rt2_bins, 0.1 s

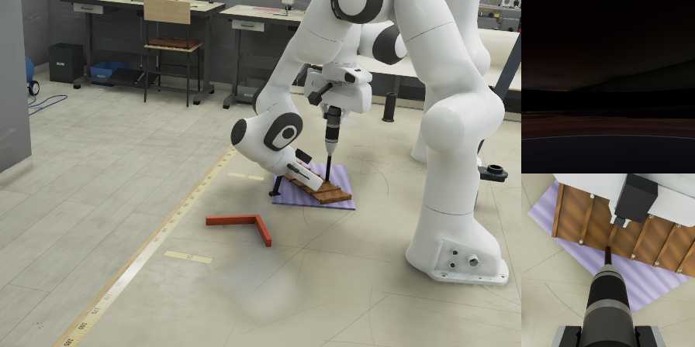R 361 33 209, 0 -1 -100, 87 -50 0, 37. L 406 72 35, -60 -56 -57, 67 -74 0, 0. Camera 202 1715 701, 19 -91 -37, -97 -23 7

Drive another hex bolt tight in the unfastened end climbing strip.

0 128 128 130 128 128 128 255 128 128 128 128 128 128 254
